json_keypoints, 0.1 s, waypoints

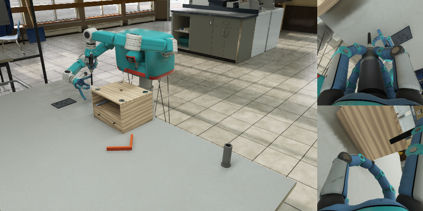R 442 -129 889, -10 97 -23, 97 15 21, 0, tips 0 -5 111, 88 0 115, 0 5 111, -82 0 118. L 441 -62 1060, 1 -14 -99, 98 17 -1, 22, tips 0 16 122, 17 0 122, 0 -20 122, -19 0 122. Base. Camera 1450 1383 1588, -68 -59 -43, -65 76 0
{"right": {"points": [453.8, -245.1, 917.3, 432.6, -130.5, 887.3, 451.9, -127.5, 891.5], "thumb": [0.0, -5.4, 110.8], "index": [88.2, 0.0, 115.3], "middle": [0.0, 4.8, 110.7], "ring": [-82.4, 0.0, 118.1]}, "left": {"points": [439.6, -45.4, 1179.0, 461.8, -58.7, 1060.0, 420.1, -66.1, 1060.5], "thumb": [0.0, 16.0, 121.7], "index": [17.3, 0.0, 122.4], "middle": [0.0, -19.8, 122.0], "ring": [-18.7, 0.0, 122.4]}, "base": [0.0, 0.0, 0.000]}

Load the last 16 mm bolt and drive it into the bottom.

{"right": {"points": [440.5, -217.5, 903.0, 429.4, -99.0, 884.6, 449.2, -98.2, 888.8], "thumb": [0.0, -3.8, 110.2], "index": [87.4, 0.0, 115.7], "middle": [0.0, -2.6, 104.2], "ring": [-82.1, 0.0, 118.2]}, "left": {"points": [438.3, -44.7, 1180.7, 453.6, -59.2, 1061.7, 426.3, -64.3, 1062.0], "thumb": [-1.0, -9.8, 103.8], "index": [-17.6, 8.0, 94.4], "middle": [-3.0, 8.3, 104.0], "ring": [18.4, 8.0, 93.4]}, "base": [-0.6, 0.0, -0.001]}
